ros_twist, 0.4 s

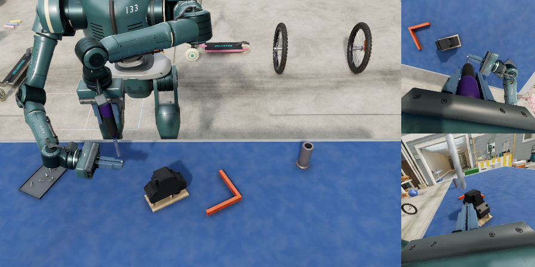R 510 25 150, 4 99 -15, 100 -4 0, 2. L 515 33 356, 0 1 -100, 5 -100 -1, 35. Base. Camera 1233 290 1035, -69 -1 -72, 0 100 -1

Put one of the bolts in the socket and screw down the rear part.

right_twist: {linear: {x: 0.000, y: 0.000, z: 0.000}, angular: {x: 0.00, y: 0.00, z: 0.00}}
right_gripper: {position: 0.000}
left_twist: {linear: {x: -0.003, y: 0.000, z: -0.057}, angular: {x: 0.00, y: 0.00, z: 0.00}}
left_gripper: {position: 0.000}
cmd_vel: {linear: {x: 0.000, y: 0.000}, angular: {z: 0.000}}
